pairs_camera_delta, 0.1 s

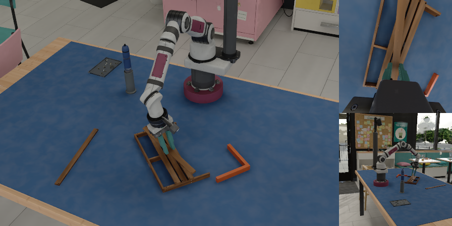R -2 124 1567, 23 71 67, 79 -54 29, 18. Camera 1130, -6 -79 -61

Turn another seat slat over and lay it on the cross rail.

position x=-38 y=+9 z=+6 rotation rx=+2.1 ry=+7.5 rz=+6.5 grip=-17
